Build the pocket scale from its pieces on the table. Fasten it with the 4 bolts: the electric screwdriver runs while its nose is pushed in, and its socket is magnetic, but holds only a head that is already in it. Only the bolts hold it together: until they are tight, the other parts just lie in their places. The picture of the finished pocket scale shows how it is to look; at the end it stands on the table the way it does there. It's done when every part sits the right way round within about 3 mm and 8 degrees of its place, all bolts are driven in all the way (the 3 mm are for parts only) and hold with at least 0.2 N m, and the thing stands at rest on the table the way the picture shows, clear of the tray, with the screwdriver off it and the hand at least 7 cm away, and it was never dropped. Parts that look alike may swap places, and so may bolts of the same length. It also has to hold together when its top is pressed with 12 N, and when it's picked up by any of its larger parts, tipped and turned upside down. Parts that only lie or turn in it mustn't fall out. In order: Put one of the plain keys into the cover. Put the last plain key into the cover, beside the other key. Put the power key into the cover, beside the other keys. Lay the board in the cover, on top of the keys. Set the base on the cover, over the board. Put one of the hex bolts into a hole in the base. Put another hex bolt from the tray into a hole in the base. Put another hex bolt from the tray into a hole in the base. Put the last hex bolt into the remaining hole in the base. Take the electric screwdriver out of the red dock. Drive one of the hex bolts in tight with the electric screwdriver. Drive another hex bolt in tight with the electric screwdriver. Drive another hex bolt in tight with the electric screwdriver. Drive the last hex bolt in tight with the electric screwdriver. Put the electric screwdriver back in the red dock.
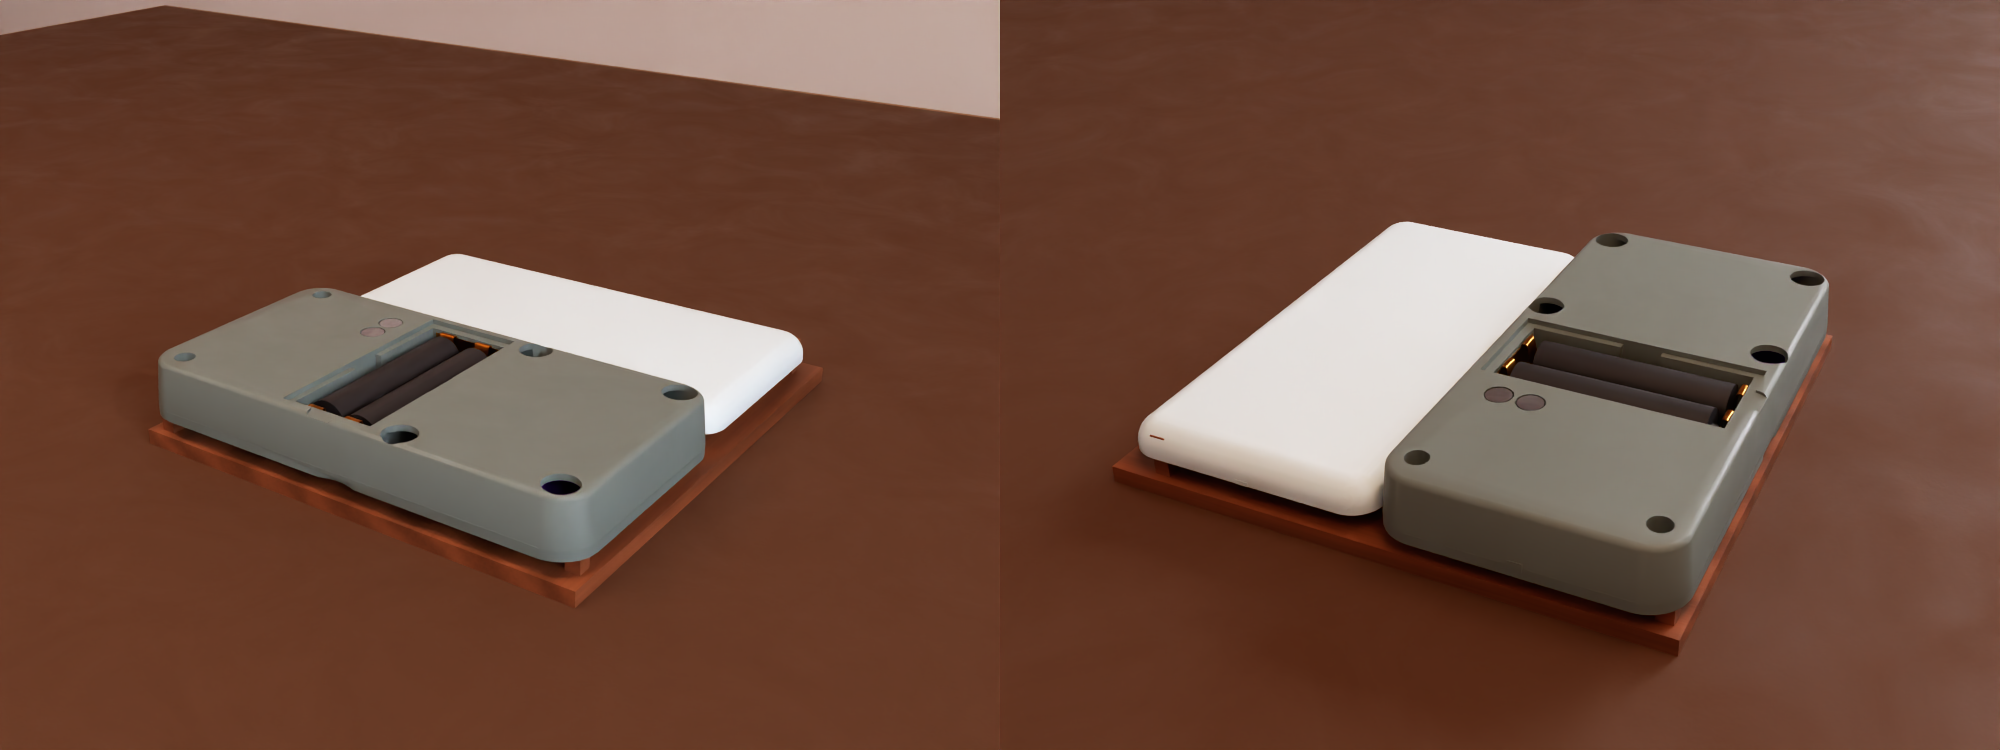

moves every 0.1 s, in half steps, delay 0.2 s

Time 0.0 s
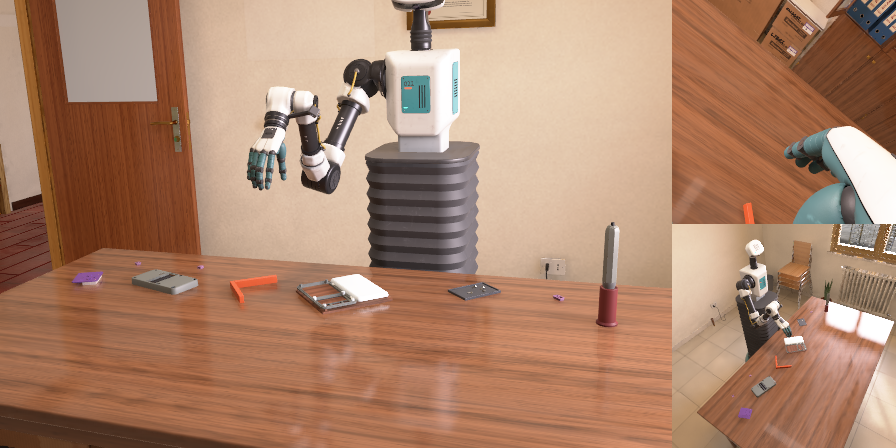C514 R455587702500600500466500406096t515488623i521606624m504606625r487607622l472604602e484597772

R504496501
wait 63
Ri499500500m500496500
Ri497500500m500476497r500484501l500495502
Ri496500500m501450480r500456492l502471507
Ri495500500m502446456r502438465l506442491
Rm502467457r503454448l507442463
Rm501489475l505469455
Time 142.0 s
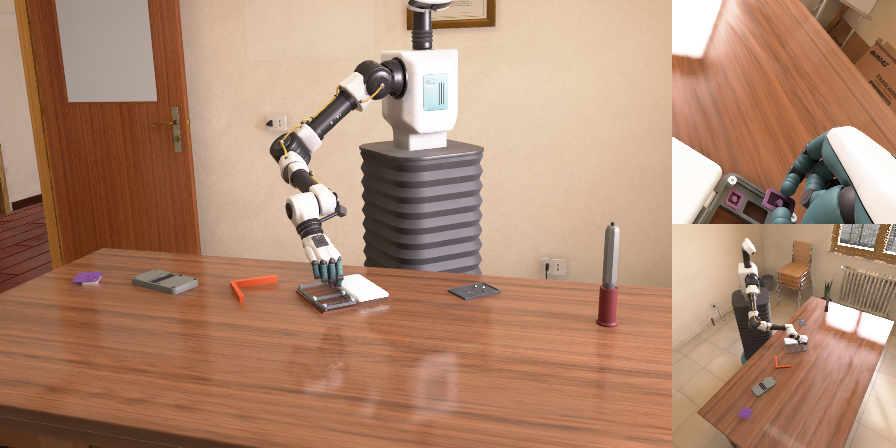C514 R491650669510599495541491409004t517532607i518558608m507544569r490541561l478540556e463579768

hold
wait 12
R502502500500500498500
R505514497503502494500
R507526493505504491500
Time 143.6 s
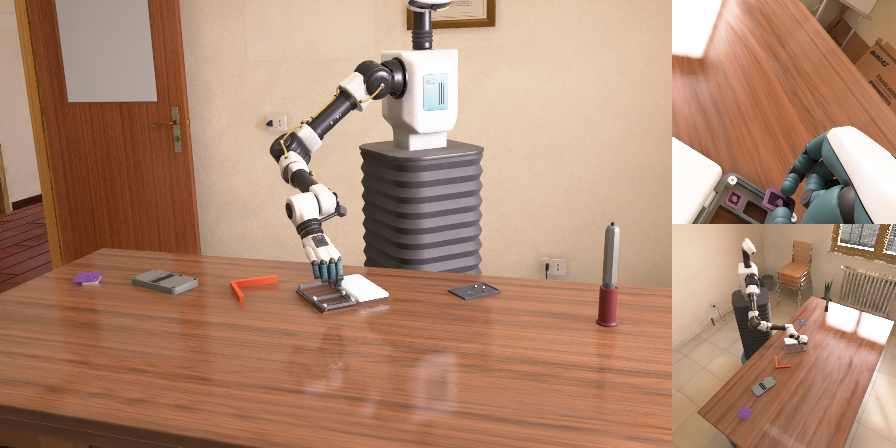C514 R491650669510599495541491409004t517533607i518558608m507544569r490541561l478540556e463579768

R507528493505504491500
R506526497503502492500
R506520499
R504516501
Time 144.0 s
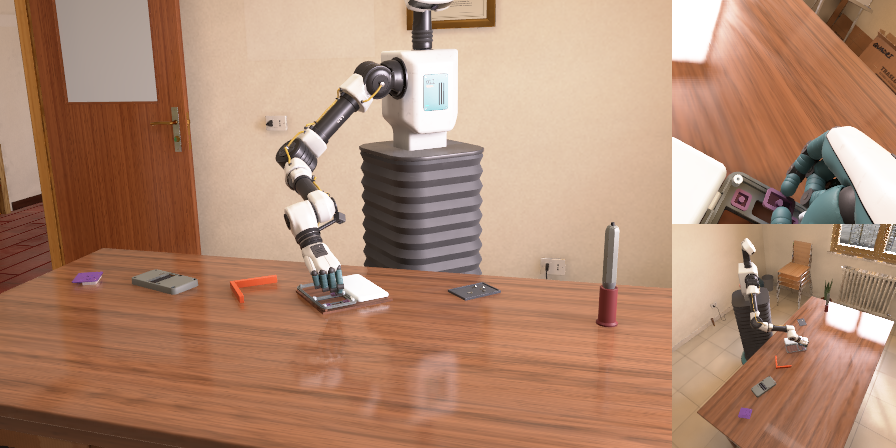C514 R491655668516599498538492408004t517533607i518558608m507544569r490541561l478540556e467583766

R504510501
R502508502
hold
hold
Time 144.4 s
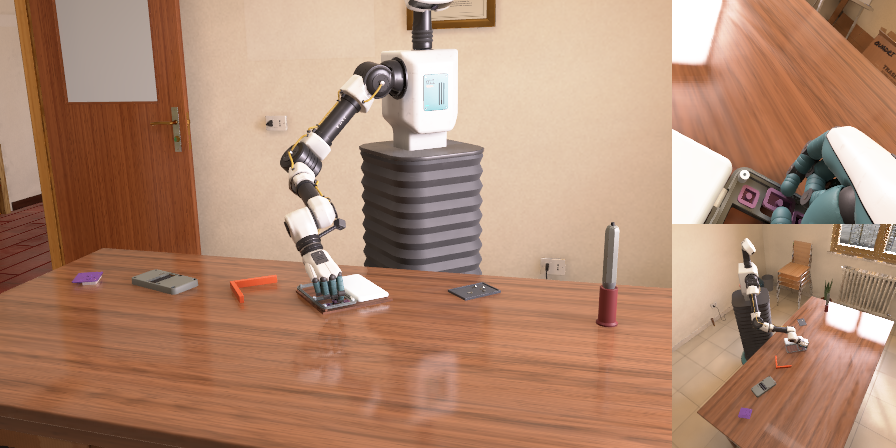C514 R492660667518598498538491408004t517533607i518558608m507544569r490541561l478540556e470586765

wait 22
R502498500
R502500500
R502500500
R502500500
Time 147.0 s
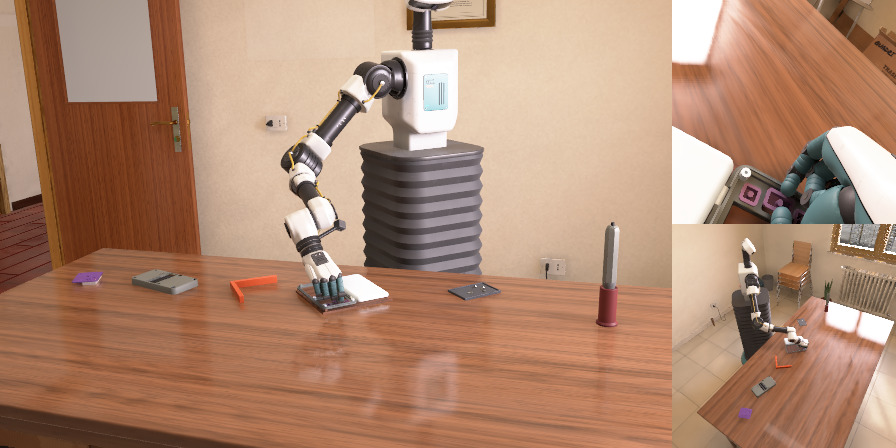C514 R492660667517598498538492408004t517533607i518558608m507544569r490541561l478540556e471587765

R504500501
R504502503
R502496500
R502496502i500498499
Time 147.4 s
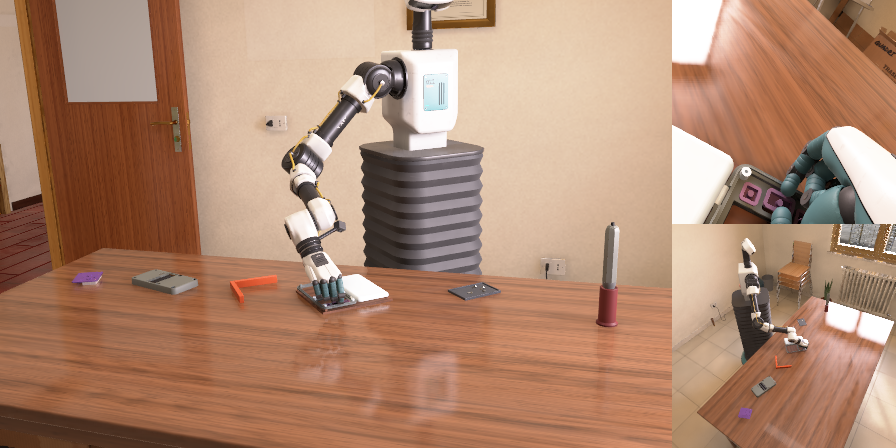C514 R492661667517598498538491408004t517533607i518558608m507544569r490541561l478540556e471587765

hold
hold
hold
hold
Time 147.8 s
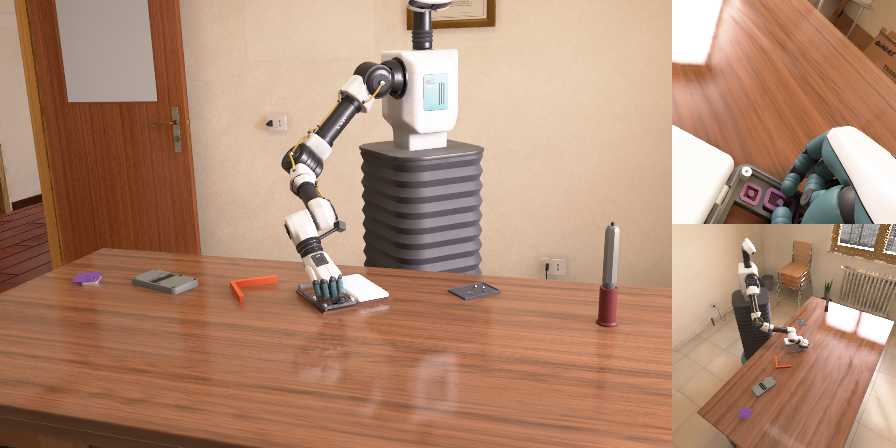C514 R492661667517598498538491408004t517533606i518559608m507544569r490541561l478540556e471587765

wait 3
R502498502
R499498504
R497500504
hold
hold
